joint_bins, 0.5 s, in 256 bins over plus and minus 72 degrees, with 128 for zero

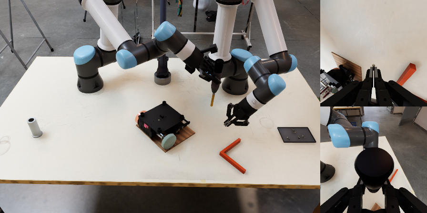R joints 40 16 99 158 60 -28, 430 217 322, 14 76 -64, 98 -17 0, 33. L joints -22 0 135 117 63 -65, 434 309 78, -8 -52 -85, 61 65 -46, 2. Camera 1334 13 937, -76 -2 -65, -2 100 0

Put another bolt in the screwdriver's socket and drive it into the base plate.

133 136 118 128 132 132 69 116 136 121 101 113 158 0
